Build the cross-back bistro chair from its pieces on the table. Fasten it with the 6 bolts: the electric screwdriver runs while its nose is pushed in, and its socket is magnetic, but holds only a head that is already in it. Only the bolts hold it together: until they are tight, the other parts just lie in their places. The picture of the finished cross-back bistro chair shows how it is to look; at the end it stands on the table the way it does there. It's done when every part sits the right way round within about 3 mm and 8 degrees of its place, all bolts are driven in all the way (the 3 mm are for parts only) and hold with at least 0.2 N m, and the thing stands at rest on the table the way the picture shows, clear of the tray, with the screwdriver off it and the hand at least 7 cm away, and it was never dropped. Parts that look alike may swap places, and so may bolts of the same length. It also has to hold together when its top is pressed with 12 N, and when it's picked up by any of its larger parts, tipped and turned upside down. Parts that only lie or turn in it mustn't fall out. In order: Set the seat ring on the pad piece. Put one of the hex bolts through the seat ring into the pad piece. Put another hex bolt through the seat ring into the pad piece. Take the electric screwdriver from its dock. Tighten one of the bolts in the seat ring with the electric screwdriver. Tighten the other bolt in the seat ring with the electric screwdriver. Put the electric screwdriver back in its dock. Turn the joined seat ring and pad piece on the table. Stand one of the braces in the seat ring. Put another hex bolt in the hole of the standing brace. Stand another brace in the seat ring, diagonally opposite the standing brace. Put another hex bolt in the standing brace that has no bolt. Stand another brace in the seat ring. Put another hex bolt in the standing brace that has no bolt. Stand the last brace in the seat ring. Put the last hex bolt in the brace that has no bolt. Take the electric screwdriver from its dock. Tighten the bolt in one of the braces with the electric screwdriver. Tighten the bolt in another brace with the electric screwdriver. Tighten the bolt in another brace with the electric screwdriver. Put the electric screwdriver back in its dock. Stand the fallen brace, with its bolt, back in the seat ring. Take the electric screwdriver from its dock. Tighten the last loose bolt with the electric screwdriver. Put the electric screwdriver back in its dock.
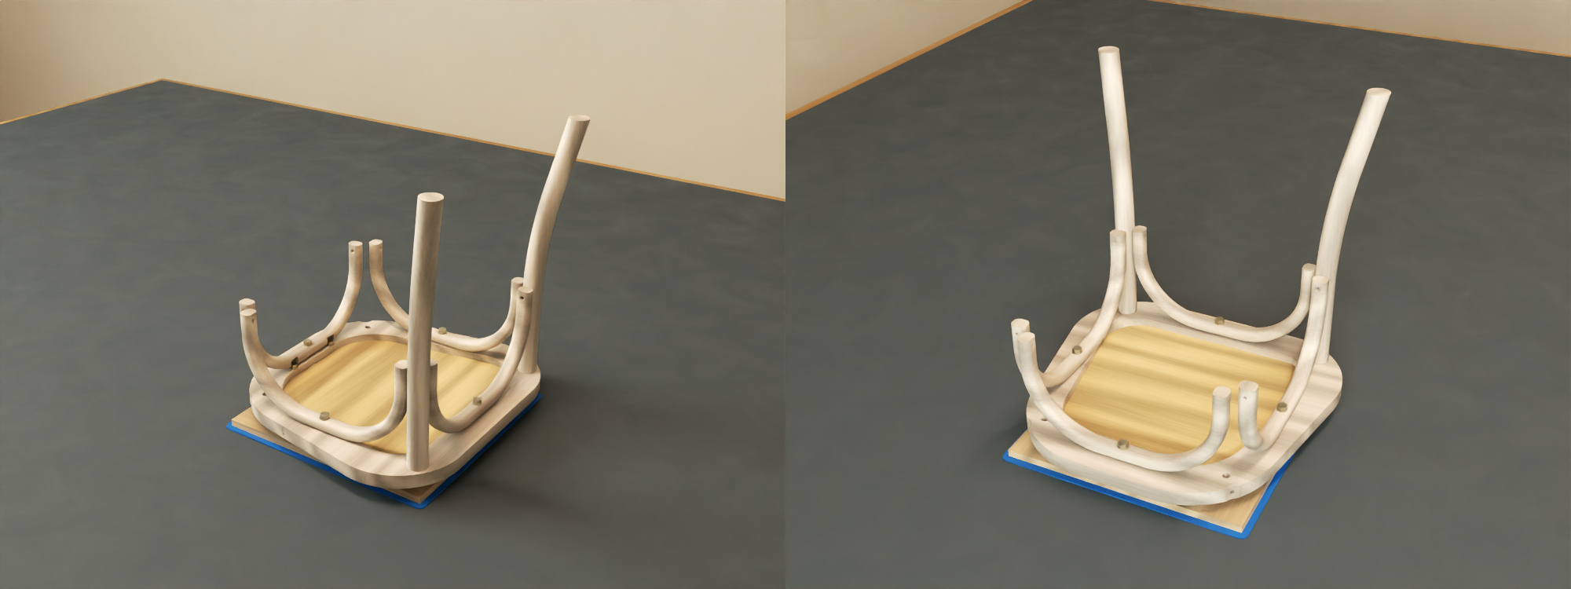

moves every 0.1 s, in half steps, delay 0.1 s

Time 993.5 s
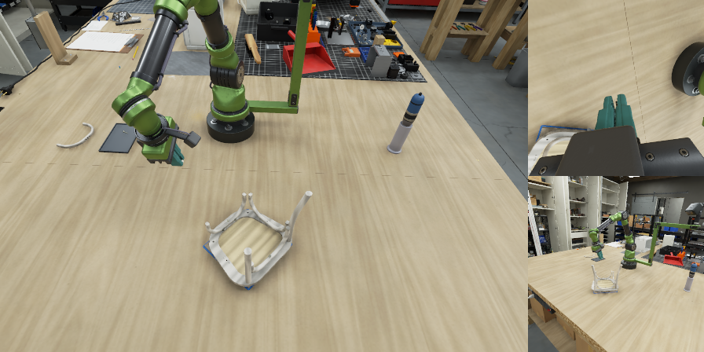C547 R448628376512594533503466594006e463538423

R571500466495470480500
R569502467495470480500
R572502467495470477500
R572502467495470477500
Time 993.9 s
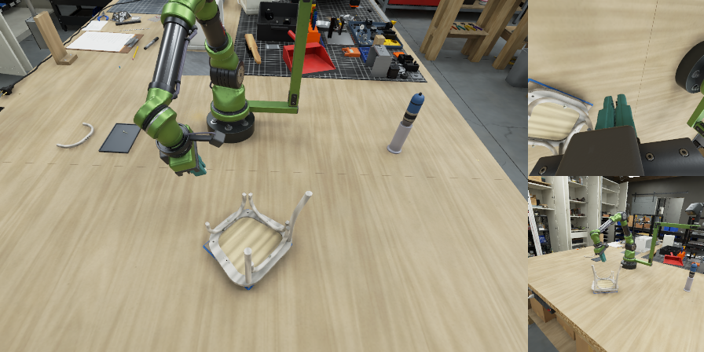C547 R463629369519592533476471593006e463539419

R572502465495470477500
R574506464495472477500
R574512464495472477500
R576518463498470478500
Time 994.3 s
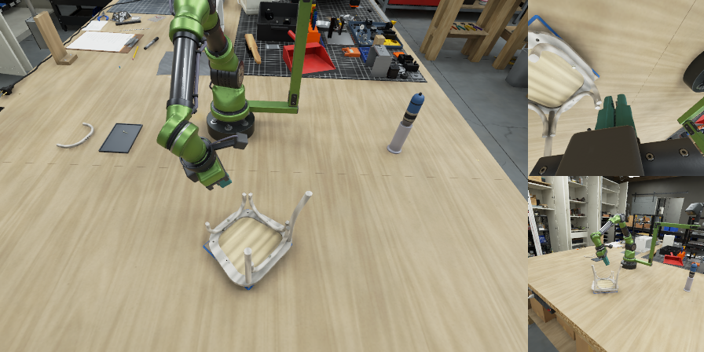C547 R480630361527590536452480585006e463543412

R575528461498470478500
R572544460498472478500
R565558460497476480500
R550562467498482485500
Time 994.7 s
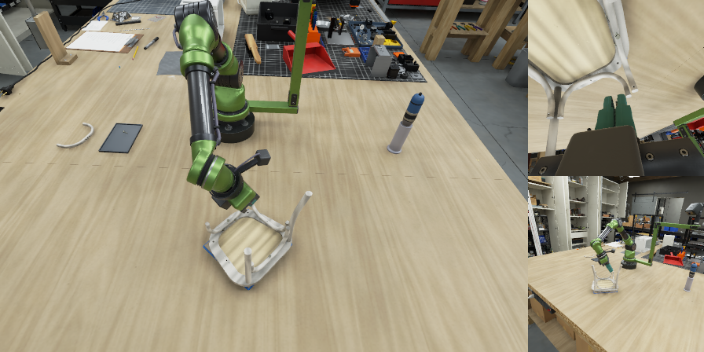C547 R496637353533585542431491572006e465553400

R535556476497488488500
R518544487499494494500
R504532495
R500518500
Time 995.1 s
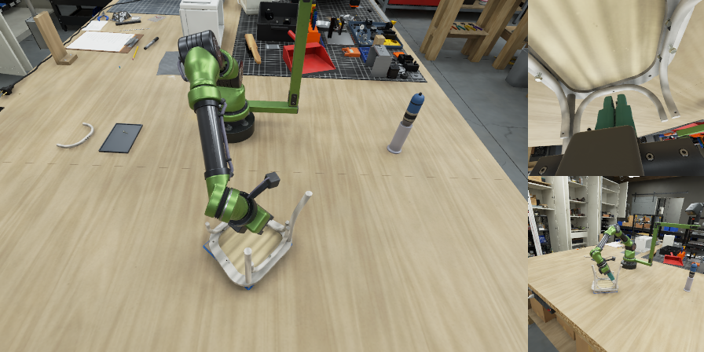C547 R502648348535583544425496566006e467564391

R500510500
R500504500
hold
hold
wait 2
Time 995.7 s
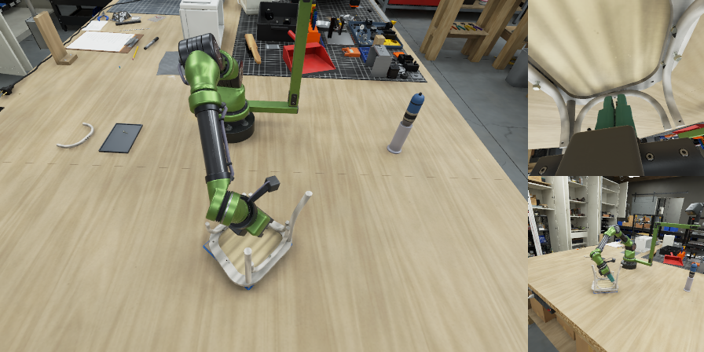C547 R502650348535583544426496567006e467565390

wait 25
R503504501
R503506501
R504508502
R503506501
R503504501
